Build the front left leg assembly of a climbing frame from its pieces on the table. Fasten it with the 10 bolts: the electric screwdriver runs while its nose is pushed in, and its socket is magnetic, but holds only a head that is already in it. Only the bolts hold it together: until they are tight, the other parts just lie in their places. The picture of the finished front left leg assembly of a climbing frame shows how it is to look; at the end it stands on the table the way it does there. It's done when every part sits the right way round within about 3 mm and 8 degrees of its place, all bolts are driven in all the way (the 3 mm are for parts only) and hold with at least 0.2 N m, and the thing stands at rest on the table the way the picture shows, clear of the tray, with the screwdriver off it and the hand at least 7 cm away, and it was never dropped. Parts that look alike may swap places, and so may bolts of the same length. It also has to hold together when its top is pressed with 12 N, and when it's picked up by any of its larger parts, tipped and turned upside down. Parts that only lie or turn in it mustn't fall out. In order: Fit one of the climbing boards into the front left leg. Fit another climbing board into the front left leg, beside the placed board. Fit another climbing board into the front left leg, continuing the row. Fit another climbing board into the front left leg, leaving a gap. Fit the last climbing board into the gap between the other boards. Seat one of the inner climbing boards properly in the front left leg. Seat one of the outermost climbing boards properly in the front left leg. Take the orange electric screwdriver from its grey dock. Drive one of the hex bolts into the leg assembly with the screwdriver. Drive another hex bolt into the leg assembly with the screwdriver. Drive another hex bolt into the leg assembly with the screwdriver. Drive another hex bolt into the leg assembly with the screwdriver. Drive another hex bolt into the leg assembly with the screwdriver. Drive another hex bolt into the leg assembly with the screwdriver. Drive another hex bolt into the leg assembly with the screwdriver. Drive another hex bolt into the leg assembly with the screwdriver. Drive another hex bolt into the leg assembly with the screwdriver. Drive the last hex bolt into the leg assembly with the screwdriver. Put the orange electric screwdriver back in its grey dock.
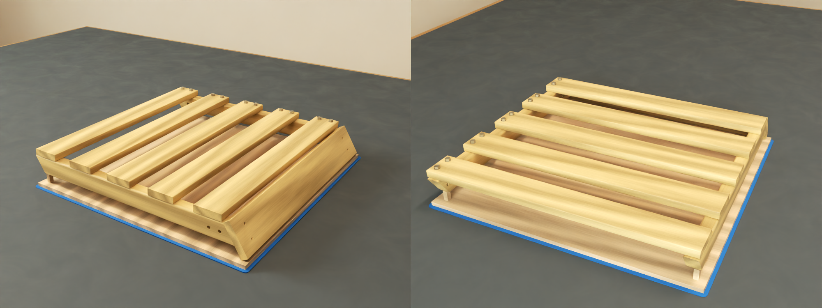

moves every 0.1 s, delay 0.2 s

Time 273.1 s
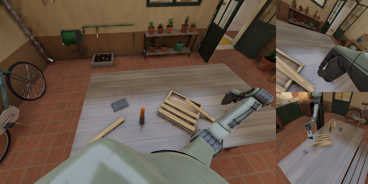C550 R657656359495600506558498582000t520546646i523563648m508554575r486552568e578630283 E550550

Rt500504499
hold
Ri500496499
hold
Rt500504499
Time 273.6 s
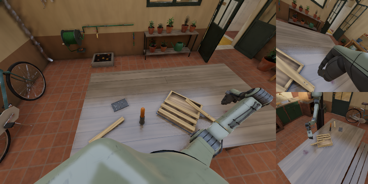C550 R657656359495600506558498582000t520547647i523562648m508554575r486552568e578630283 E550550

Ri501496498
Rt500505499
R500500500i501496499
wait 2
Rt500505499i500494498
hold
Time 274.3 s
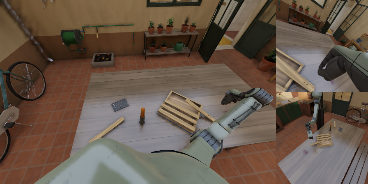C550 R657656359495600506558498582000t520547647i523562649m508554575r486552568e578630283 E550550

Ri501494498
Rt501506498
Ri501494498
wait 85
R500503499t500502499i500498499m500500502r500499501
R501507498t500490501i499511501m500499507r500498505
R502516497t499480501i497522501m500499508r500496509
R503525495499501499500t500479501i497523501m500499506r500497509
R505533493i498517500m500500503r500499507
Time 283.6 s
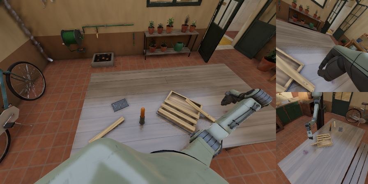C550 R658660358495600505558499582004t520539648i522571650m508553582r487549572e578631282 E550550

R507538491499501498500m500500503
R507541490499501498500
R505541490499501498500m500500503
R505540490499501498500m500500503
R505541491499501498500
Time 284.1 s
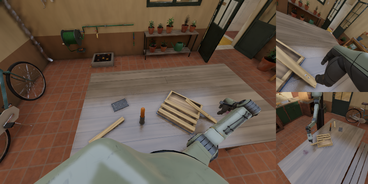C550 R661680353497600503559499581027t520524648i520588650m508553586r487548579e575636278 E550550

R505538492499501498500m500500502
R505533493499501498500
R504524495
R503514497500501499500
R502506498
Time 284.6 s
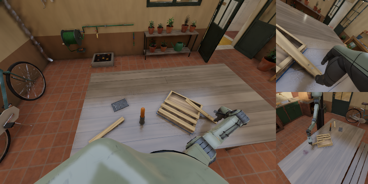C550 R663700349499600501560499580027t520524648i520589650m508552589r487548579e575637276 E550550

hold
hold
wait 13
R500501500
R500502501
R500503501
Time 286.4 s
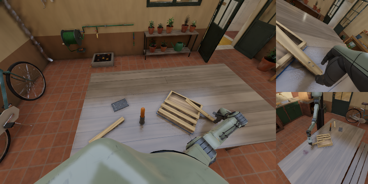C550 R664701349500600501561499580027t520524648i520589650m508552589r487548579e575638276 E550550

R500505501
R501507501
R501509501
R500510500
R500509500
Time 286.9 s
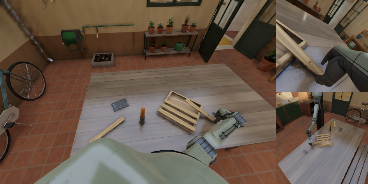C550 R664704349500600501561499580027t520524648i520589650m508552589r487548579e575637277 E550550

R500506500
R500504500
R500503500
hold
hold
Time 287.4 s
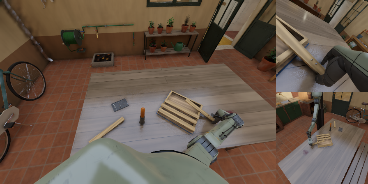C550 R664708349500600501560499580027t520524648i520589650m508552589r487548579e576636277 E550550

Rt500501500
Rt500504500i500496500
hold
Rt500504500i500496500
Rt500504500i500496500
Rt500504500i501496500
Rt500505500i501496500
Rt500505500i501496500
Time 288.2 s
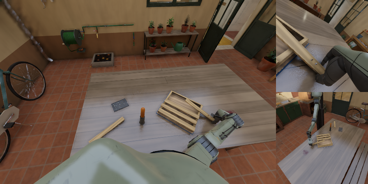C550 R665708349500600501560499580022t520526649i520583650m508552589r487548579e577636277 E550550

Rt500505500i500497500
Rt500506500i500496501
Rt500506499i500496500
Rt499506500i500495500
Rt500502499i500497499
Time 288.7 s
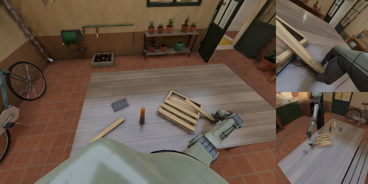C550 R665708349500600501560499580016t520530649i521578651m508553589r487548579e577636277 E550550

Rt500506498i501493498m500500499r500500499
Rt501513497i502487497m500499496r500500496
Rt501517496i502484496
Rm500500496r500500496
Rm500500496r500500497
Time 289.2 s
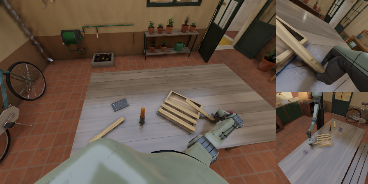C550 R665708349500600501561499580012t519533648i521575650m508552587r487548577e576636277 E550550

Rm500500496r500500497
Rm500500496r500501497
Rm500500496r500501497
Rm500500496r500501497
Rm500500496r500501497
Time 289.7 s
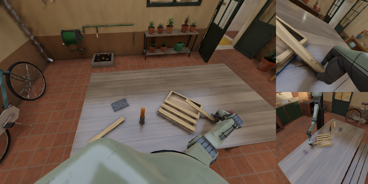C550 R665708349501600502561498580011t519533648i521575650m508552580r487549571e576636277 E550550

Rm500501497
Rr500501498
Rm500501499r500502499
hold
hold
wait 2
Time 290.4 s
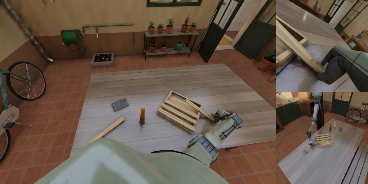C550 R665708349500600502561499580012t519533648i521575650m508554576r486552568e576636277 E550550

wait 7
Ri503484495
hold
hold
hold
hold
hold
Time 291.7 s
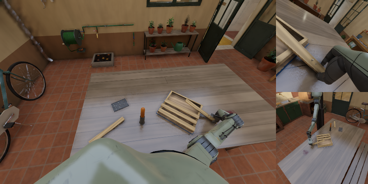C550 R665708349500600501561499580012t519533649i521575650m508554576r486552568e576636277 E550550

hold
hold
hold
hold
hold
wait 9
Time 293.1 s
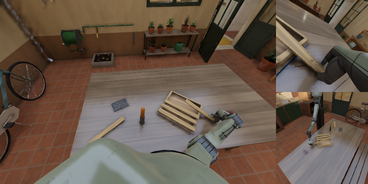C550 R665708349500600501561499580012t518533649i522575650m508554576r486552568e576636277 E550550

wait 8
R500501500
R500499500
R500495500
R500489500
R501482501
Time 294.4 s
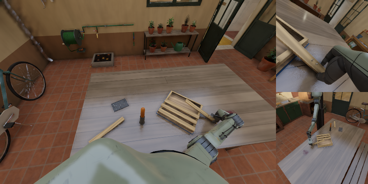C550 R664707349500600501561499580012t518533649i522575650m508554576r486552568e576636277 E550550

R501478501
R501476501
R501475500499499500500
R501474501
R501475501
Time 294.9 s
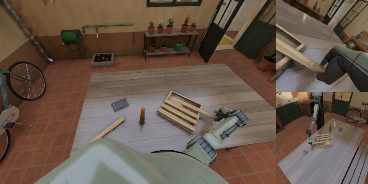C550 R665695349501600501560499580012t518533649i522575650m508554576r486552568e575637277 E550550

R501478501
R501481501500499500500
R500487501
R500492500
R500497500500500501500
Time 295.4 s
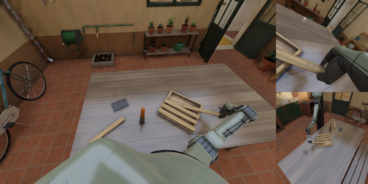C550 R665684350501600501559499580012t518533649i522575650m508554576r486552568e576636277 E550550

R500499500
hold
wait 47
R499501501
R498503503501500501500
R495507506502500503500
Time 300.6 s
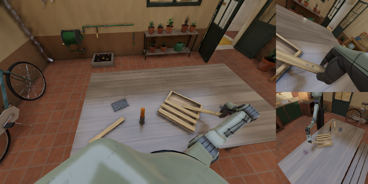C550 R665684350500600501559499580012t518533649i522575650m508554576r486552568e576635278 E550550

R493510509503500504500
R491512510504500505500
R490513510504500505500
R491513510504500505500
R492512510503500505500
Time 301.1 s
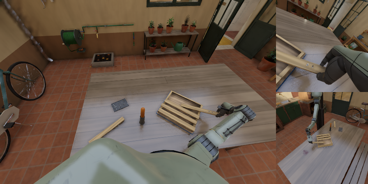C550 R661689354493600506559500580012t518533649i522575650m508554576r486552568e576635278 E550550

R494510507503500503500
R495508505502500502500
R497506502
R499502501
hold
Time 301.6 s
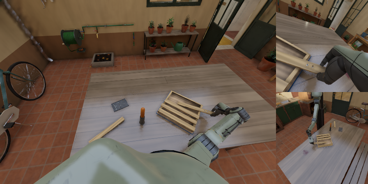C550 R657694358487599510559500580012t518533649i522575650m508554576r486552568e577634279 E550550

R500501500
hold
hold
Rt503516496
hold
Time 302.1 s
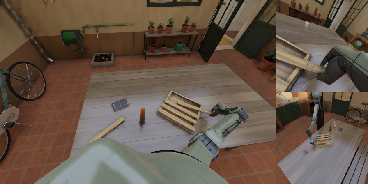C550 R657695358487599510559500581012t518533649i522575650m508554576r486552568e577634279 E550550

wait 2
Rt502512498i501489497
Rt500504499i500496499
Rt500499500i500501500
hold
Ri500501500
Rt500499500
Rt501497500i500503500
Rt501493500i499509500m500499504r500498503
Rt501491500i498511500m500498508r500497507
Rt501494500m500498509r500497508
Rt500499500i499504499m500500507r500499507
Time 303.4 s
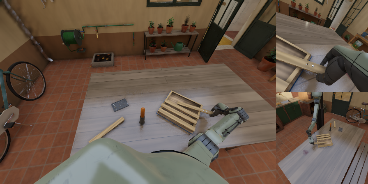C550 R657695358487599510559500581022t519526649i521582651m508553578r487551569e577634279 E550550

Rt501501500m499501506r500500505
Rm500500503r500500503
Rm500500503
Ri500499500r500500501
hold
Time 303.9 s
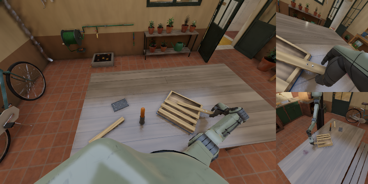C550 R657695358487599510559500581027t520523649i519588650m508552590r487549579e577634279 E550550

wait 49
R499501500501499500500
hold
R499501500501498499500
R500501501
R500501501501499500500
hold
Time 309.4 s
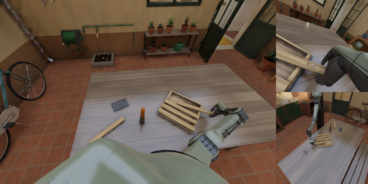C550 R657696359487599511557498582027t520523649i519588650m508552590r487549579e577634279 E550550

hold
Rt500501500
Rt500504500i500497500
Rt500505500i500496500
Rt500505500i500496500
Rt500504500i501496500
Rt500504500i501496500
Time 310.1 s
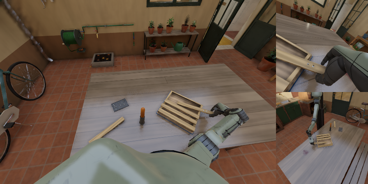C550 R657696359487598512557498582022t520527649i520586650m508552590r487549579e577634279 E550550

Rt499504500i500496500
Rt500501500i500496500
Rt500503499i500497499m500501500
Rt501507498i501493498m500500497r500500497
Rt501512497i501490498m500499496
Rm500500496r500500496
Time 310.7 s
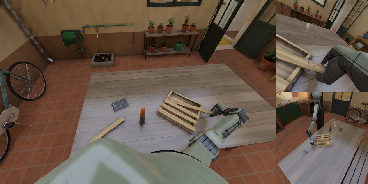C550 R657696359487598512557498582017t520530649i520582650m508552589r487549579e577634279 E550550

Rm500500496r500500497
Ri502490498m500500496r500500497
Rm500500496r500500497
Rm500500496r500501497
Rm500500496r500501497
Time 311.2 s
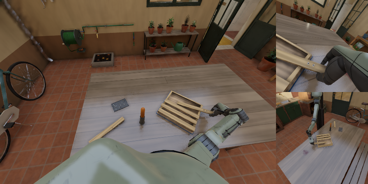C550 R657696359487598512557498582015t520532648i520581650m508552583r487549574e577634279 E550550

Rm500500496r500501497
Rm500501497r500501497
Rr500501497
Rm500502499r500501498
Rm500501499r500501499
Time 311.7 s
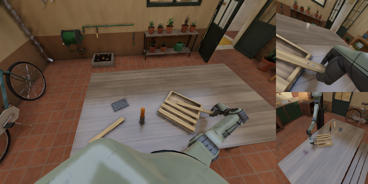C550 R657696359487598512557498582016t520532648i521581650m508553577r487551569e577634279 E550550

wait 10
Ri501489497
hold
hold
Ri501490498
hold
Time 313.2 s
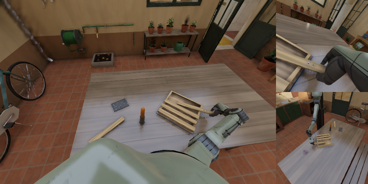C550 R657696359487598512557498582016t520532648i520581650m508554576r486552568e577634279 E550550

hold
hold
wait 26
R500498499
R500496499
R502492499
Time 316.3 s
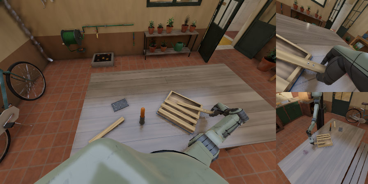C550 R657696359487598512557498582016t520532648i520581650m508554576r486552568e577634279 E550550

R504486498
R506478496500500499500
R506472495t500510498
R505469495499501499500
R504467495
